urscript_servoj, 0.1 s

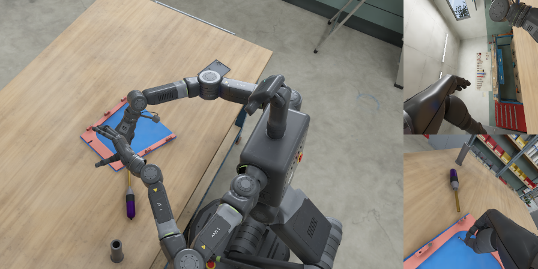R joints 90 -2 -84 47 105 -61 -46, 580 131 41, -1 0 -100, 3 100 0, 0, tips 15 40 124, 17 53 125, 7 44 74, -10 40 66, -21 39 59. L joints 93 84 -71 127 20 -34 19, 558 335 327, 88 33 -33, -46 75 -48, 96, tips 15 12 123, 21 -106 124, 4 -107 125, -13 -107 121, -27 -101 104. Torso joints 188. Base. Camera 1 1030 1631, 17 -57 -80, -89 -44 12
servoj([1.5668, -0.0359, -1.4698, 0.8260, 1.8298, -1.0560, -0.8083]) # right
rq_move(255) # right
set_thumb([0.015, 0.040, 0.124]) # right
set_index([0.017, 0.053, 0.125]) # right
set_middle([0.007, 0.044, 0.074]) # right
set_ring([-0.010, 0.040, 0.066]) # right
set_little([-0.021, 0.039, 0.059]) # right
servoj([1.6161, 1.4620, -1.2463, 2.2202, 0.3422, -0.5960, 0.3360]) # left
rq_move(0) # left
set_thumb([0.015, 0.012, 0.123]) # left
set_index([0.021, -0.106, 0.124]) # left
set_middle([0.004, -0.107, 0.125]) # left
set_ring([-0.013, -0.107, 0.121]) # left
set_little([-0.027, -0.101, 0.104]) # left
set_torso([0.188])
set_base([0.000, 0.000, 0.0000])

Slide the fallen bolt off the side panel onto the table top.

servoj([1.5567, -0.0240, -1.4754, 0.8571, 1.8192, -1.0421, -0.7924]) # right
set_thumb([0.016, 0.053, 0.120]) # right
set_index([0.019, 0.040, 0.121]) # right
set_middle([0.007, 0.044, 0.071]) # right
set_ring([-0.010, 0.040, 0.063]) # right
set_little([-0.020, 0.039, 0.056]) # right
set_ring([-0.013, -0.106, 0.121]) # left
set_little([-0.029, -0.105, 0.102]) # left
